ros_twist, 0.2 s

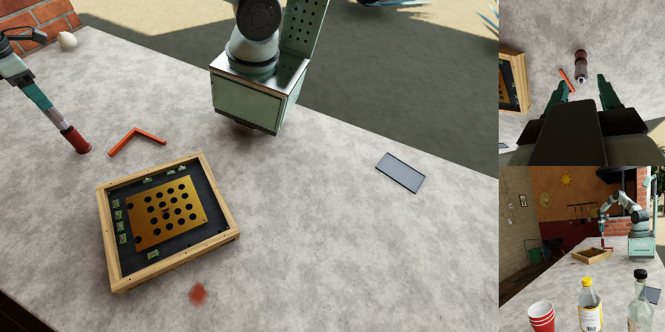R 418 -443 215, 0 0 -100, -22 -98 0, 57. Camera 604 231 644, -51 -19 -84, -44 89 6

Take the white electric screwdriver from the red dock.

twist: {linear: {x: 0.006, y: 0.001, z: -0.067}, angular: {x: 0.00, y: 0.00, z: 0.53}}
gripper: {position: 0.051}
